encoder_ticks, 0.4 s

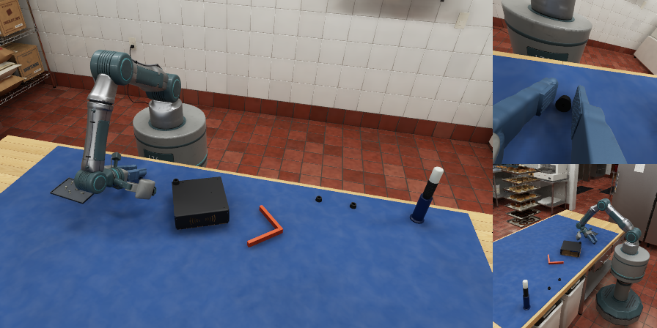R joints 0 52 95 13 95 7, 399 51 31, -87 22 -45, 25 97 0, 27. Torso joints 56. Base. Camera 1375 664 884, -79 -16 -59, -23 97 3
2053,2643,3127,2195,3134,2132,27,56,0,0,2048

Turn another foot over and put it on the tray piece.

2052,2652,3120,2197,3146,2136,34,56,0,0,2048
